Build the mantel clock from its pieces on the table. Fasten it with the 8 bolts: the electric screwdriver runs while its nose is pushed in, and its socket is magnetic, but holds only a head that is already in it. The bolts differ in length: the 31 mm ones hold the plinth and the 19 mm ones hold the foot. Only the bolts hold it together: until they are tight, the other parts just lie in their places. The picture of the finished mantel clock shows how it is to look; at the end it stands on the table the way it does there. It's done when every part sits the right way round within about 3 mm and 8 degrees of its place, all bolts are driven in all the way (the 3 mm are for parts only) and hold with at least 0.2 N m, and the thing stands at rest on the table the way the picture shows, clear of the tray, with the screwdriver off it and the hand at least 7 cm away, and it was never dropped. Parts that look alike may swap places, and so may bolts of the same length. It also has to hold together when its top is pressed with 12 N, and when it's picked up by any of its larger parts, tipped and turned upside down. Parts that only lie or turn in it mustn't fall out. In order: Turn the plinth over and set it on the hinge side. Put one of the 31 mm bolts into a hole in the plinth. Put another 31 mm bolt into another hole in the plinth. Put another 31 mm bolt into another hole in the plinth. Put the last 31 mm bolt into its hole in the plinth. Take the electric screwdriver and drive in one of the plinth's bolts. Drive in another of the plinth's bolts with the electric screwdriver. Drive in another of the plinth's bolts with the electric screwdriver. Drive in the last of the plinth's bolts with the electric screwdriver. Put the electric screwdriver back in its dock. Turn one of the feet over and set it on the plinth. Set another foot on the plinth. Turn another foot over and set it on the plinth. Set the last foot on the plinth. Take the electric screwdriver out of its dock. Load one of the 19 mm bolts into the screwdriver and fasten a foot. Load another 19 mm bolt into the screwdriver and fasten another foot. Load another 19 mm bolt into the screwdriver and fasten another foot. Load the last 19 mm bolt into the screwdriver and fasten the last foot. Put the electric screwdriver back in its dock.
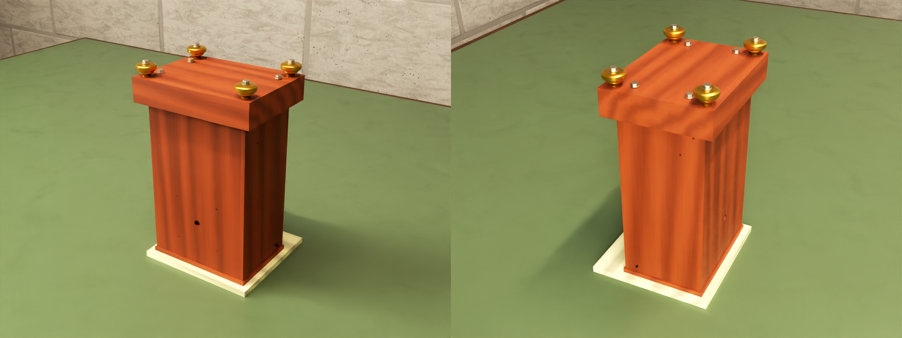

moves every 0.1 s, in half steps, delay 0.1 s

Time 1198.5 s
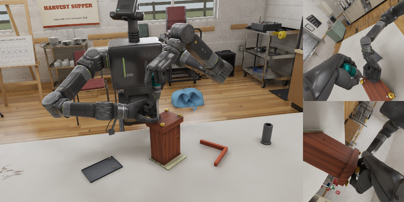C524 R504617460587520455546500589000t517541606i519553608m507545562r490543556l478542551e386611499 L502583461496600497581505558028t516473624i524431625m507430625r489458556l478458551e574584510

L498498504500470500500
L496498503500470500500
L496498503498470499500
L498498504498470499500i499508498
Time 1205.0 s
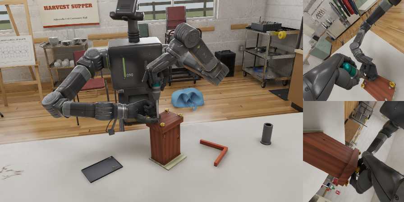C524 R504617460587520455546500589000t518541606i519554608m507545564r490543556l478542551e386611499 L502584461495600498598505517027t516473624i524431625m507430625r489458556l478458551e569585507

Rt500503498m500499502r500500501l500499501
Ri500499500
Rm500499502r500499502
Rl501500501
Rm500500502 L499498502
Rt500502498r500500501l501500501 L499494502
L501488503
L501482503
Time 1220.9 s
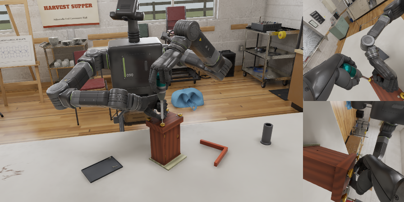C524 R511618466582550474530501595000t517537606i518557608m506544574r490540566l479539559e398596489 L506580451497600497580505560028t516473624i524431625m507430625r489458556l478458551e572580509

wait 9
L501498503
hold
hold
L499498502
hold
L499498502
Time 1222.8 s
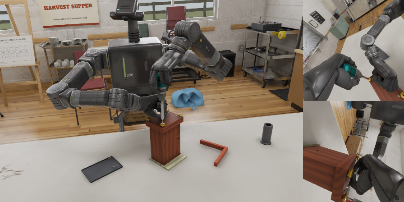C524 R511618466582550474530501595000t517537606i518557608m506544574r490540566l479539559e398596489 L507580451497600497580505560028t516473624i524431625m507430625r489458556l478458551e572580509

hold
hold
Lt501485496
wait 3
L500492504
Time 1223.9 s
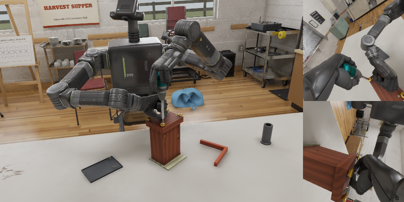C524 R511618466582550474530501595000t517537606i518557608m506544574r490540566l479539559e398596489 L507580451497600497580505560027t516473624i524431625m507430625r489458556l478458551e572580509

hold
hold
Lt502485496
hold
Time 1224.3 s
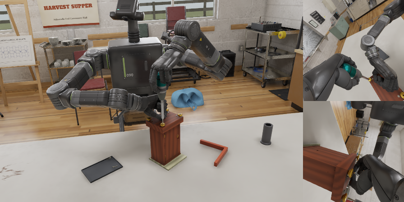C524 R511618466582550474530501595000t517537606i518557608m506544574r490540566l479539559e398596489 L507580451497600497580505560027t516473624i524431625m507430625r489458556l478458551e572580509

hold
hold
hold
hold
Lt501485496
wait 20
L499496502
hold
L497498501
L497500501
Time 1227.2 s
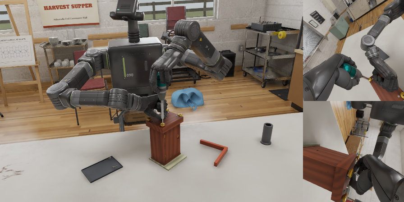C524 R511618466582550474530501595000t517537606i518557608m506544574r490540566l479539559e398596489 L507580451497600497580505560028t516473624i524431625m507430625r489458556l478458551e572580509

hold
L499498502
L498498504
hold
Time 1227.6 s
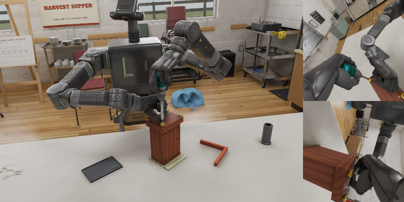C524 R511618466582550474530501595000t517537606i518557608m506544574r490540566l479539559e398596489 L506580451497600497580505560028t516473624i524431625m507430625r489458556l478458551e572580509

L500498504
L501500503
L499502502
L498502504
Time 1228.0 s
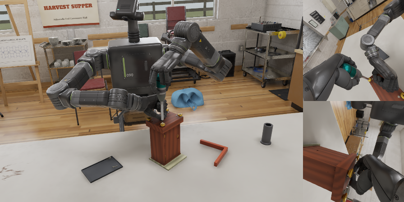C524 R511618466582550474530501595000t517537606i518557608m506544574r490540566l479539559e398596489 L506581451497600497580505560028t516473624i524431625m507430625r489458556l478458551e572581509

L498500504
L499500502
L497500501
L497500501
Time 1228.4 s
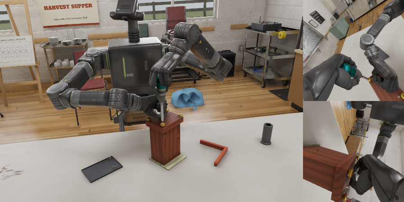C524 R511618466582550474530501595000t517537606i518557608m506544574r490540566l479539559e398596489 L506582451497600497580505560028t516473624i524431625m507430625r489458556l478458551e572581509

L499500502
L500500504
L500500504
hold
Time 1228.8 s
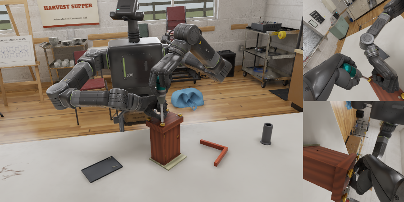C524 R511618466582550474530501595000t517537606i518557608m506544574r490540566l479539559e398596489 L506583451497600497580505560028t516473624i524431625m507430625r489458556l478458551e572582509

L499498502
L499498502
hold
L501500503
hold
L499496502
hold
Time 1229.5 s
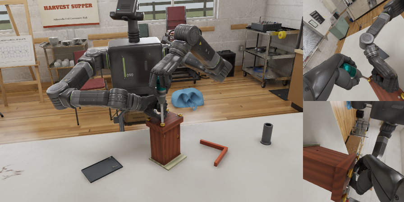C524 R511618466582550474530501595000t517537606i518557608m506544574r490540566l479539559e398596489 L506583451497600497580505560028t516473624i524431625m507430625r489458556l478458551e572582509

hold
hold
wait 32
L500494504
hold
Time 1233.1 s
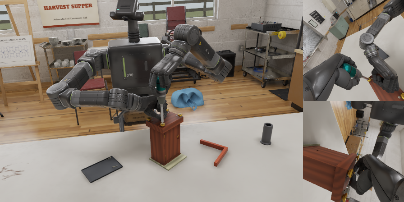C524 R511618466582550474530501595000t517537606i518557608m506544574r490540566l479539559e398596489 L506583451497600497580505560028t516473624i524431625m507430625r489458556l478458551e572582509

L499492502
L499490502
hold
hold
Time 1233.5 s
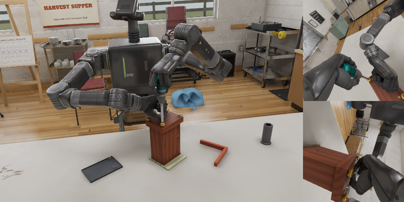C524 R511618466582550474530501595000t517537606i518557608m506544574r490540566l479539559e398596489 L506583451497600497580504560028t516473624i524431625m507430625r489458556l478458551e572582509

L499498502
L499500502
hold
hold
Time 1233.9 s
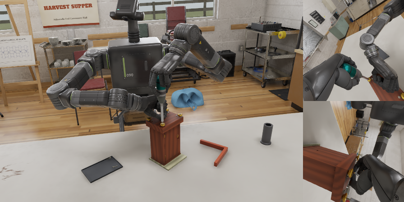C524 R511618466582550474530501595000t517537606i518557608m506544574r490540566l479539559e398596489 L506583451497600497580505560028t516473624i524431625m507430625r489458556l478458551e572582509

L498498504
L499500502
hold
L501498503
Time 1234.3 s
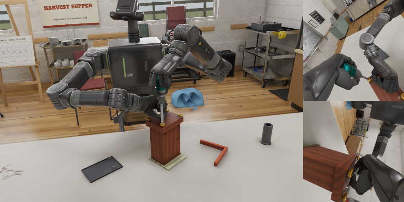C524 R511618466582550474530501595000t517537606i518557608m506544574r490540566l479539559e398596489 L506583451497600497580505560028t516473624i524431625m507430625r489458556l478458551e572582509

hold
L499500502
L499496502
hold
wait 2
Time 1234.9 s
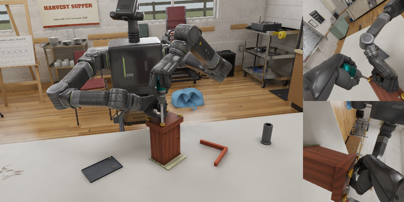C524 R511618466582550474530500595000t517537606i518557608m506544574r490540566l479539559e398597489 L506583451497600497580504560028t516473624i524431625m507430625r489458556l478458551e572582509

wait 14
Lt501486497
hold
hold
hold
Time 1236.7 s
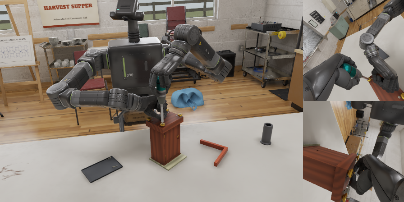C524 R511618466582550474530501595000t517537606i518557608m506544574r490540566l479539559e398596489 L506583451497600497580505560028t516473624i524431625m507430625r489458556l478458551e572582509

hold
Lt501485496
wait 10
L499496502
L499492502
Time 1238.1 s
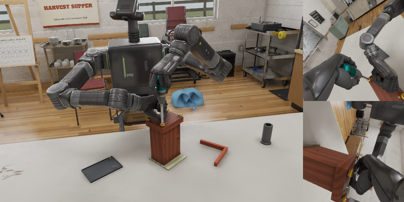C524 R511618466582550474530501595000t517537606i518557608m506544574r490540566l479539559e398596489 L506583451497600497580504560028t516473624i524431625m507430625r489458556l478458551e572582509

hold
L498490504
hold
L497494501
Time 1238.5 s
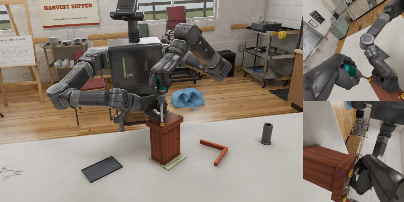C524 R511618466582550474530500595000t517537606i518557608m506544574r490540566l479539559e398596489 L506582451497600497580504560028t516473624i524431625m507430625r489458556l478458551e572582509

L497498501
L499500502
L501500503
hold
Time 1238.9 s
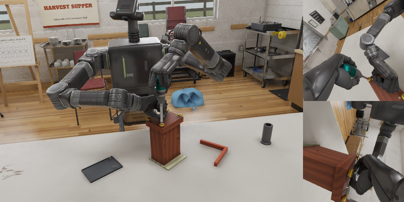C524 R511618466582550474530501595000t517537606i518557608m506544574r490540566l479539559e398596489 L506583451497600497580504560028t516473624i524431625m507430625r489458556l478458551e572582509

L500498504
hold
L499498502
L499498502
L499500502
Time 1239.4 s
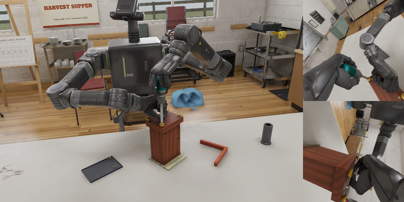C524 R511618466582550474530501595000t517537606i518557608m506544574r490540566l479539559e398596489 L506583451497600497580505560028t516473624i524431625m507430625r489458556l478458551e572582509

hold
L499496502
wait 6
Lm499507498
hold
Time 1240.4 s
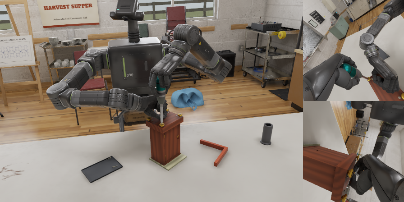C524 R511618466582550474530501595000t517537606i518557608m506544574r490540566l479539559e398596489 L506583451497600497580505560028t516473624i524431625m507430625r489458556l478458551e572582509

hold
hold
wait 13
Lt500485496
hold
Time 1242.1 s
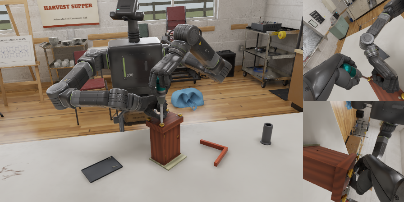C524 R511618466582550474530501595000t517537606i518557608m506544574r490540566l479539559e398596489 L506583451497600497580505560027t516473624i524431625m506430625r489458556l478458551e572582509

hold
hold
Lt501485496
hold
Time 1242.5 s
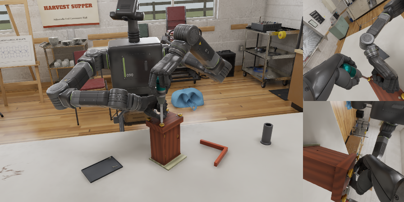C524 R511618466582550474530501595000t517537606i518557608m506544574r490540566l479539559e398596489 L506583451497600497580505560027t515473624i524431625m506430625r489458556l478458551e572582509

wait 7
L501496503
hold
L501494503
L498492504
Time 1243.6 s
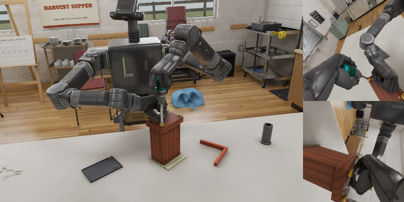C524 R511618466582550474530501595000t517537606i518557608m506544574r490540566l479539559e398596489 L506583451497600497580505560027t515473624i524431625m506430625r489458556l478458551e572582509

L498490504
L501492503
hold
L501498503
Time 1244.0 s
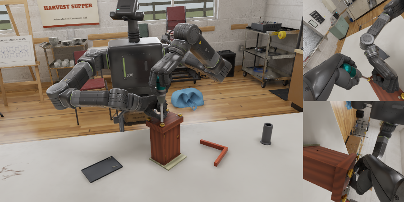C524 R511618466582550474530501595000t517537606i518557608m506544574r490540566l479539559e398596489 L506583451497600497580504560027t515473624i524431625m506430625r489458556l478458551e572582509

hold
L498500504
hold
L499498502
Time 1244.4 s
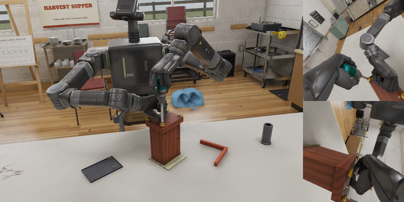C524 R511618466582550474530501595000t517537606i518557608m506544574r490540566l479539559e398596489 L506583451497600497580505560027t515473624i524431625m506430625r489458556l478458551e572582509

L501498503
hold
L499498502
L499500502
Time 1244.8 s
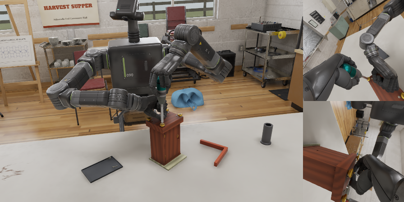C524 R511618466582550474530501595000t517537606i518557608m506544574r490540566l479539559e398596489 L506583451497600496580505560027t515473624i524431625m506430625r489458556l478458551e572582509

L499500502
L499496502
hold
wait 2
Li498508498m501507498
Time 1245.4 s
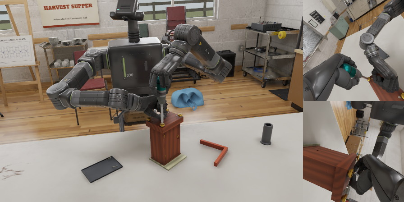C524 R511618466582550474530500595000t517537606i518557608m506544574r490540566l479539559e398597489 L506583451497600497580505560027t515473624i524431625m506430625r489458556l478458551e572582509

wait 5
Lt502485496
hold
hold
Lt501485496
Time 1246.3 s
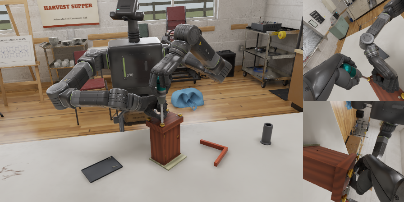C524 R511618466582550474530501595000t517537606i518557608m506544574r490540566l479539559e398596489 L506583451497600497580505560028t516473624i523431625m507430625r489458556l478458551e572582509

Li499507498
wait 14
Lm499507497
hold
hold
Lm500507498
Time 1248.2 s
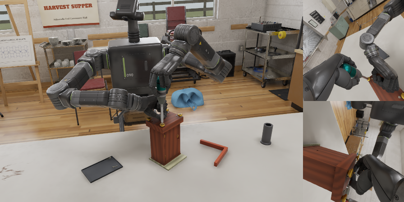C524 R511618466582550474530501595000t517537606i518557608m506544574r490540566l479539559e398596489 L506583451497600497580505560028t516473624i523431625m506430625r489458556l478458551e572582509

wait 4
Lt500485496
Li500507498
L501494503
L501492503
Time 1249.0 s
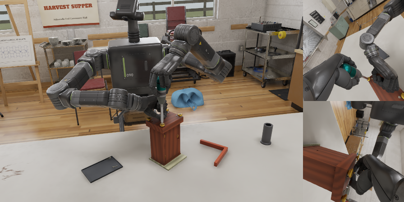C524 R511618466582550474530501595000t517537606i518557608m506544574r490540566l479539559e398596489 L506583451497600497580504560028t515473624i523431625m506430625r489458556l478458551e572582509

L499490502t501485496
L498490504
hold
L500496504
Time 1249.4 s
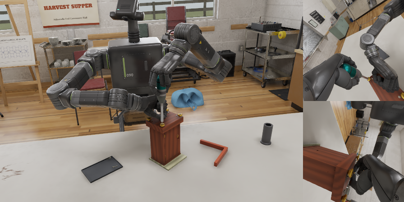C524 R511618466582550474530501595000t517537606i518557608m506544574r490540566l479539559e398596489 L506582451497600497580504560027t515473624i524432625m506430625r489458556l478458551e572582509

L501500503
L499500502
hold
L498498504
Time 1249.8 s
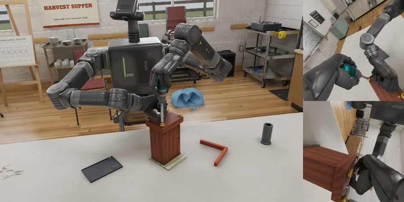C524 R511618466582550474530501595000t517537606i518557608m506544574r490540566l479539559e398596489 L506583451497600497580505560027t515473624i524432625m506430625r489458556l478458551e572582509

hold
L499498502
L499498502
L499500502t502485496
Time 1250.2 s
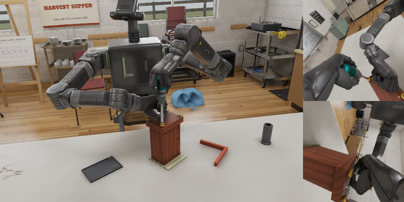C524 R511618466582550474530501595000t517537606i518557608m506544574r490540566l479539559e398596489 L506583451497600497580505560027t515473624i524432625m506430625r489458556l478458551e572582509

hold
L499500502
L499496502
hold
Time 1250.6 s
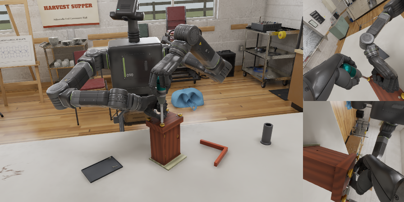C524 R511618466582550474530501595000t517537606i518557608m506544574r490540566l479539559e398596489 L506583451497600497580505560027t516473624i524431625m506430625r489458556l478458551e572582509

hold
Lt501485496
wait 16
Li498507499
hold
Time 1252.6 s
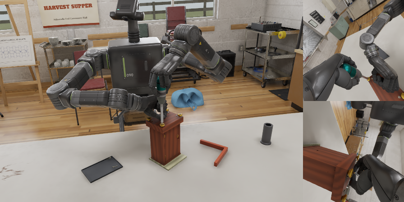C524 R511618466582550474530501595000t517537606i518557608m506544574r490540566l479539559e398596489 L506583451497600497580505560027t516473624i524431625m506430625r489458556l478458551e572582509

hold
Li499507498
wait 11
Lt500485496
hold
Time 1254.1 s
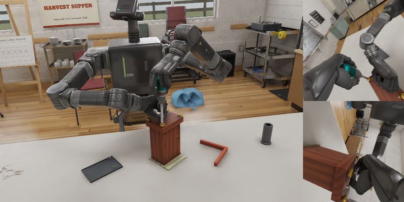C524 R511618466582550474530501595000t517537606i518557608m506544574r490540566l479539559e398596489 L506583451497600497580505560028t516473624i523431625m506430625r489458556l478458551e572582509

hold
hold
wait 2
L501494503
L501492503
